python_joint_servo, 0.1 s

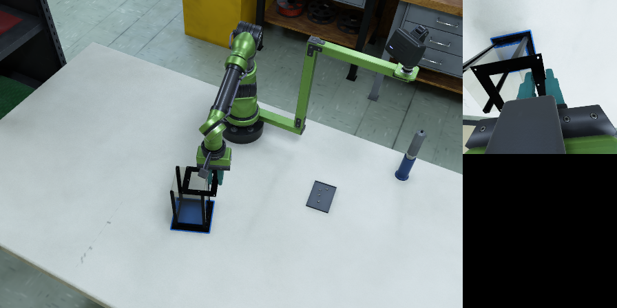R joints -35 17 -26 97 -14 80 143, 394 105 194, 0 2 -100, -37 93 2, 21. Camera 1149 536 1326, -58 -29 -76, -46 89 1
arm.servo_j([-0.615, 0.299, -0.446, 1.693, -0.236, 1.395, 2.495])
arm.gripper.move(0.021)

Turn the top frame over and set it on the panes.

arm.gripper.move(0.033)
